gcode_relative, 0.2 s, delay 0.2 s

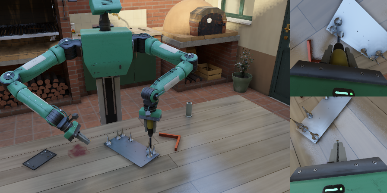R 595 -192 861, 18 68 -71, 97 -26 0, 2. L 633 146 900, 1 -1 -100, -54 -84 0, 34. Base. Camera 1768 -149 1637, -88 21 -42, 24 97 -2

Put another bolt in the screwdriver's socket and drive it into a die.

T1 G91 G1 X0.4 Y0.0 Z-0.3 A0.0 B0.0 C0.0 S0.0
T2 G91 G1 X0.2 Y-1.3 Z22.3 A0.0 B0.0 C0.0 S0.4
